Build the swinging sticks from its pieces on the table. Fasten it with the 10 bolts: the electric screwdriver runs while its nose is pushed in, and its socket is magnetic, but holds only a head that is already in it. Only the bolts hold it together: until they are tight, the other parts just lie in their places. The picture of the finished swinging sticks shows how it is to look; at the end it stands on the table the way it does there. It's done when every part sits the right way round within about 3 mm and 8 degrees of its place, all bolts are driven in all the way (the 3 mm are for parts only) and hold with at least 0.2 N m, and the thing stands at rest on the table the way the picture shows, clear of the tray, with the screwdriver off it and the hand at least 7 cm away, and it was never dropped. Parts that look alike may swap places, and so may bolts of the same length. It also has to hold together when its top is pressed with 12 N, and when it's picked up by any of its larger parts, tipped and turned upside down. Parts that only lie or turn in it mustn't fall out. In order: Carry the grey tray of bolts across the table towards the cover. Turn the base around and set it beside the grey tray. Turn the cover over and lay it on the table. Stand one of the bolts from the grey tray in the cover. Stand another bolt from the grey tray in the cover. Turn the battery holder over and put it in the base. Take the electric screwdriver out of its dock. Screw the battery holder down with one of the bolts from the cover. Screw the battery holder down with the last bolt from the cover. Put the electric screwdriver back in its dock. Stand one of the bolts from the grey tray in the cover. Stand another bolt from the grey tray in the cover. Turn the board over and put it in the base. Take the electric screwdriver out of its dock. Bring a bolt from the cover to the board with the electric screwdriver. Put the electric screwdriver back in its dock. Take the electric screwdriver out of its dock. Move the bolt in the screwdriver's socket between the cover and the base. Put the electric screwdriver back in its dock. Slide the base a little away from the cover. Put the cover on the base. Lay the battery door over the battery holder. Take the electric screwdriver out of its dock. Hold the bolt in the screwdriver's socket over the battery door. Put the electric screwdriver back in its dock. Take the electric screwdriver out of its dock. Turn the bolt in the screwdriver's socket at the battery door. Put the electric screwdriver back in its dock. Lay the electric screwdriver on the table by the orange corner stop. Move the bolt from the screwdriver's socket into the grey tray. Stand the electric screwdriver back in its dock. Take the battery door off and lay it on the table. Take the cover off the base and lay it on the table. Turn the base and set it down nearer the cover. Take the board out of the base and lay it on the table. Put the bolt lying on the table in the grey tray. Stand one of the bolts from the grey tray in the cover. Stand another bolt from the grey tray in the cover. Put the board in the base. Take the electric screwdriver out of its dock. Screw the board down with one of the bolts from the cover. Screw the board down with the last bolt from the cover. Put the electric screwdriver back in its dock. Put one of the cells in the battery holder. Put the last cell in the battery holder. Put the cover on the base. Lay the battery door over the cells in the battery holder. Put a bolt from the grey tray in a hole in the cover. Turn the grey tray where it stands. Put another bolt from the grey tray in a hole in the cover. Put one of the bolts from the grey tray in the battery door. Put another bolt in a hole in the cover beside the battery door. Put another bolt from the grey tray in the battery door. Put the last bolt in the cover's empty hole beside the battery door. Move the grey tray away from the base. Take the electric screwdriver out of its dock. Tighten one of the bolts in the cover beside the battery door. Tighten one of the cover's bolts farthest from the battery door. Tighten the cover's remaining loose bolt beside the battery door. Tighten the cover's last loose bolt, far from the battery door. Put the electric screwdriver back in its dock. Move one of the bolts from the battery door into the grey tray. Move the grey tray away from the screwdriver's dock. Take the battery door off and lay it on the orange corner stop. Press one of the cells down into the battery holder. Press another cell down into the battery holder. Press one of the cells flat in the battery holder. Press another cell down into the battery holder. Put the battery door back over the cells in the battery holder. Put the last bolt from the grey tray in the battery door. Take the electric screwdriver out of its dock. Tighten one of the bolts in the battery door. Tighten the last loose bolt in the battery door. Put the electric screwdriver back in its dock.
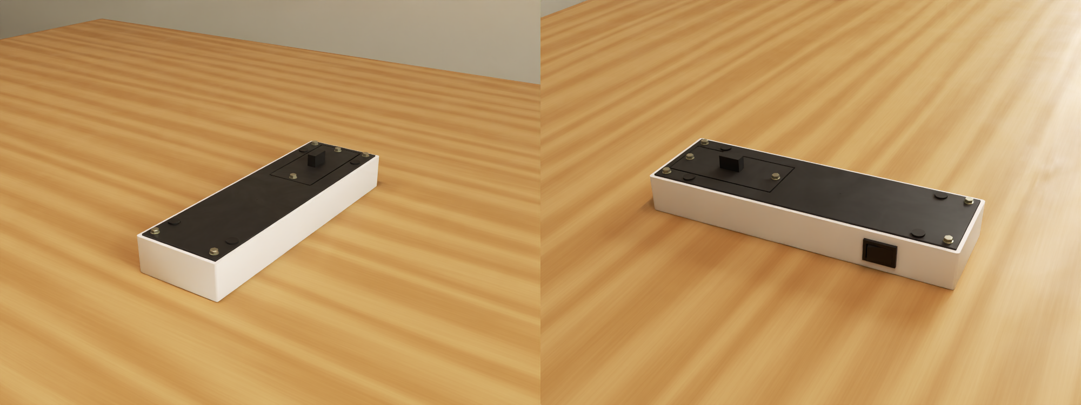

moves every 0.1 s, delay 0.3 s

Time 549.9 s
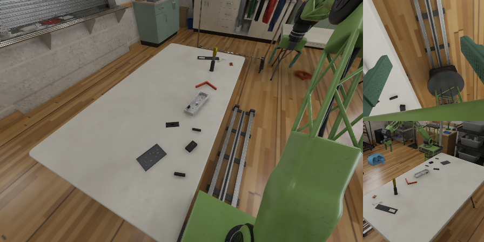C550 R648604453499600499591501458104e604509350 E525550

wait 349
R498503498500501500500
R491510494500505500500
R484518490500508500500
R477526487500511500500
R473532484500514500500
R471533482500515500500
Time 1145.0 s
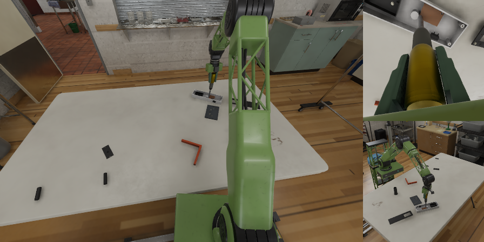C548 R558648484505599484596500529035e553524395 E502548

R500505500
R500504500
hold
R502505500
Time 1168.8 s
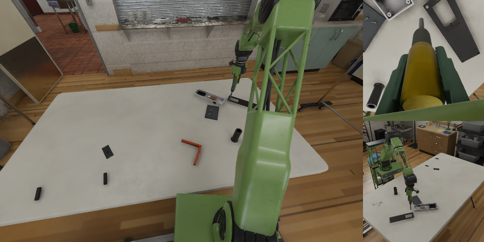C548 R597642469508599492575499566034e574512381 E502548

hold
hold
hold
hold
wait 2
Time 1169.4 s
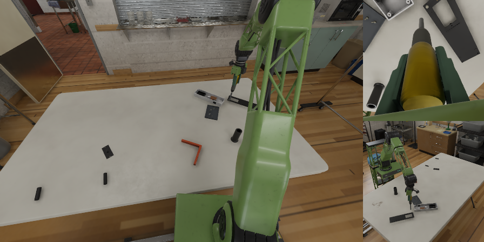C548 R597642469508599492575499566034e574512381 E502548

hold
hold
hold
hold
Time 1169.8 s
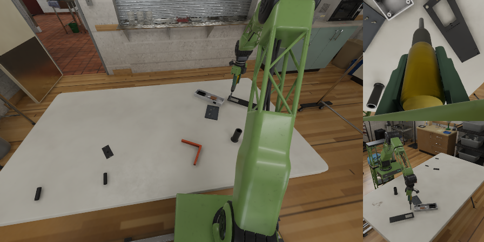C548 R597642469508599492575499566034e574512381 E502548

hold
hold
hold
hold
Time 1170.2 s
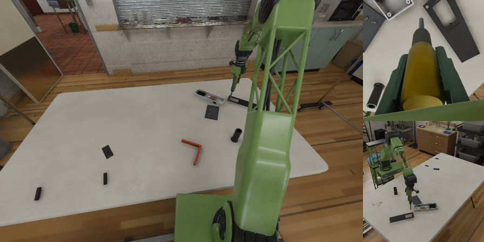C548 R597642469508599492575499566034e574512381 E502548

hold
hold
hold
hold
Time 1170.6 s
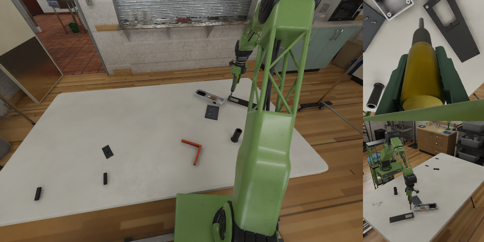C548 R597642469508599492575499566034e574512381 E502548

hold
hold
hold
hold
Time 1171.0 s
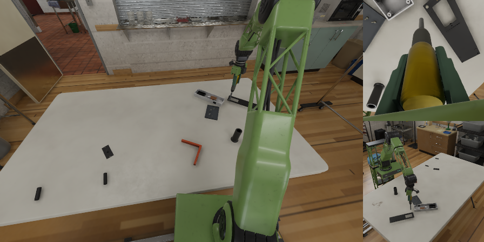C548 R597642469508599492575499566034e574512381 E502548

hold
hold
hold
hold
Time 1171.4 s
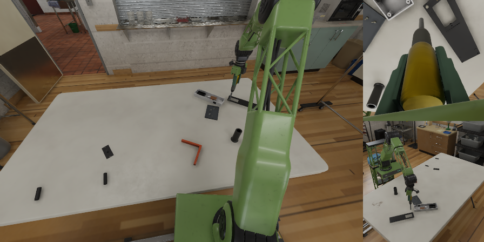C548 R597642469508599492575499566034e574512381 E502548

hold
hold
hold
hold
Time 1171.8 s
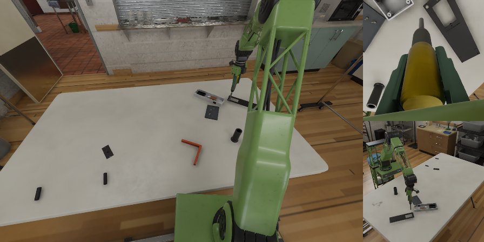C548 R597642469508599492575499566034e574512381 E502548

hold
hold
hold
hold
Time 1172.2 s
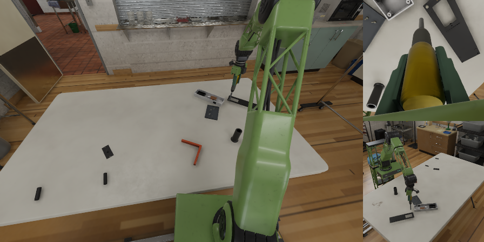C548 R597642469508599492575499566034e574512381 E502548

hold
hold
hold
hold
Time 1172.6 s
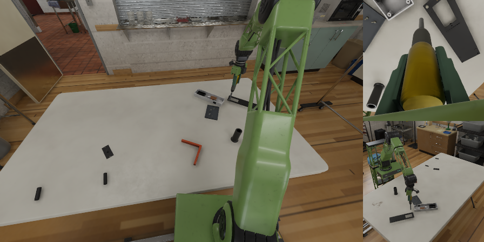C548 R597642469508599492575499566034e574512381 E502548

hold
hold
hold
hold
hold
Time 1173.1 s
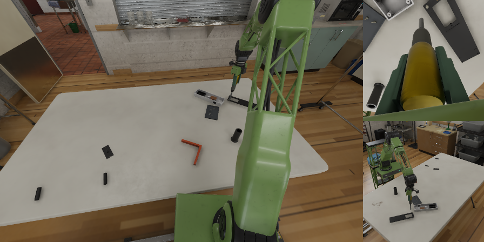C548 R597642469508599492575499566034e574512381 E502548

hold
hold
hold
hold
hold
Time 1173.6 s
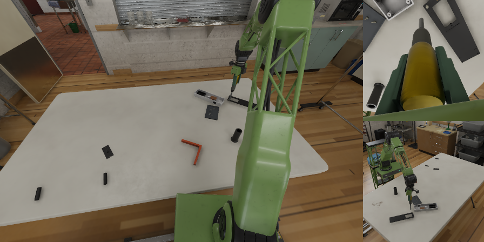C548 R597642469508599492575499566034e574512381 E502548

hold
hold
R500499501
R501503507
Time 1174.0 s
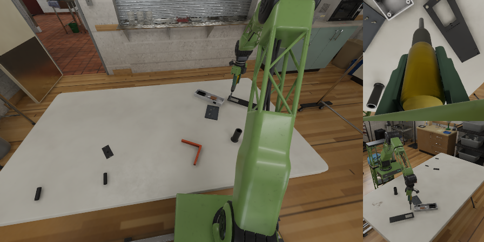C548 R597642469508599492575499566034e574512381 E502548

R502507513
R502509516
R501508514
R500506508
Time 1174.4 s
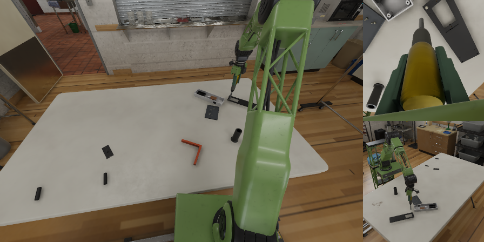C548 R598643470508599492575499566034e574513383 E502548

R500505503
R500503501
R500501501
hold
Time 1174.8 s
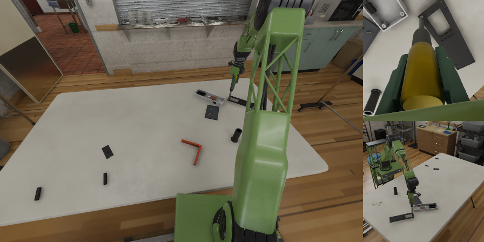C548 R598647476508599491575500566034e575518387 E502548

hold
hold
hold
hold
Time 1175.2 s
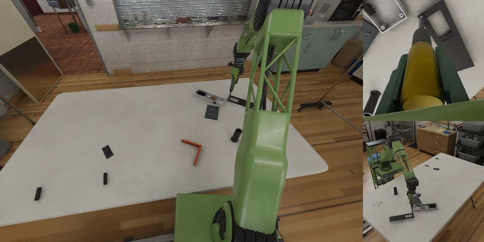C548 R598648476508599492575499566034e575519388 E502548

hold
hold
hold
hold
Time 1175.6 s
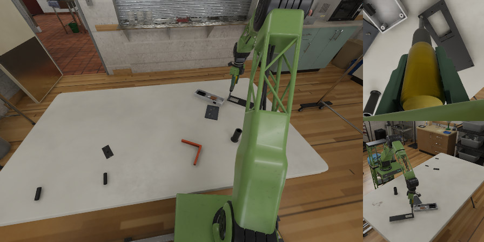C548 R598648476508599492575499566034e575519388 E502548

hold
hold
hold
hold
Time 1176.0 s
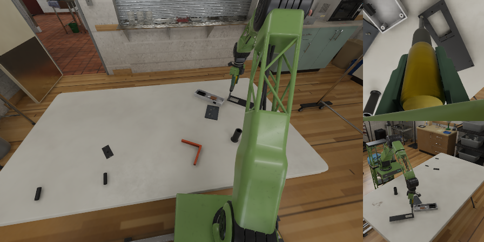C548 R598648476508599492575499566034e575519388 E502548

hold
hold
R499499500
hold
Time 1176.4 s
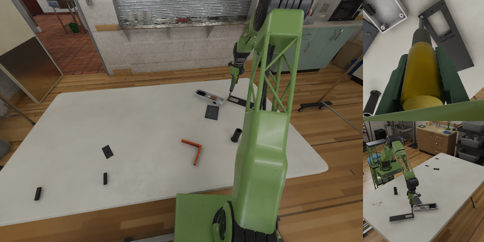C548 R598648476508599492575499566034e575519388 E502548

hold
hold
hold
hold
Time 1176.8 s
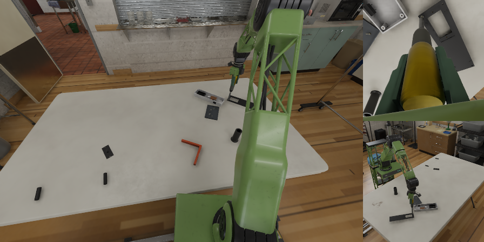C548 R598648476508599492575499566034e575519388 E502548

hold
hold
hold
hold
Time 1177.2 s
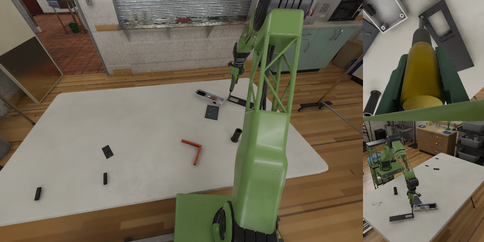C548 R598648476508599492575499566034e575519388 E502548

hold
hold
R500501500
R500502500500501500500
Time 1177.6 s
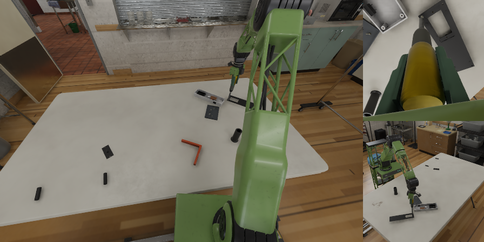C548 R598648476508599492575499566034e575519388 E502548

R499502500500508500500
R499501499500515500500
R499500499500518500500
R498500499501519500500
